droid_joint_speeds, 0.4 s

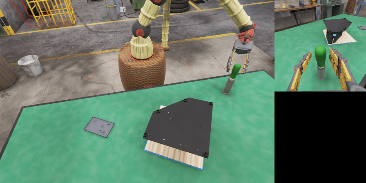R joints -71 28 35 72 -57 83 -42, 433 465 183, 69 -55 -48, -62 -78 0, 62. Torso joints 146. Base. Camera 1067 -198 776, -71 10 -70, 20 98 -6

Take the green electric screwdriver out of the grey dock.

[0.00, 0.00, 0.00, 0.00, 0.00, 0.00, 0.00, 0.83, 0.000, 0.000, 0.000, 0.000]
